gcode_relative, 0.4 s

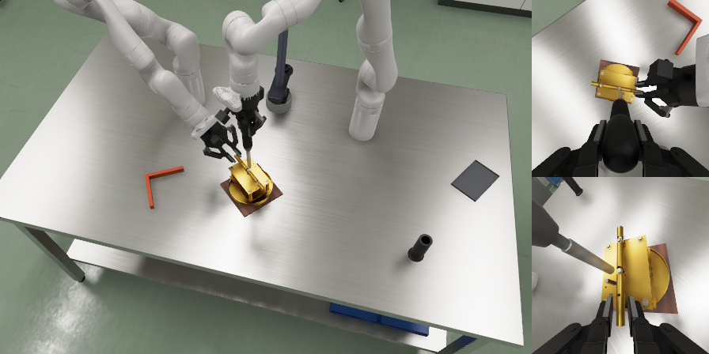R 370 -64 136, 10 65 -76, 69 -59 -41, 18. L 390 -3 313, 1 -2 -100, -50 -87 1, 34. Camera 1139 258 1235, -54 -15 -83, -25 97 -1

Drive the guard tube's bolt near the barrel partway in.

T1 G91 G1 X0.8 Y10.0 Z-13.1 A0.1 B-0.4 C0.1 S18.4
T2 G91 G1 X0.0 Y0.0 Z0.0 A0.0 B0.0 C0.0 S24.1
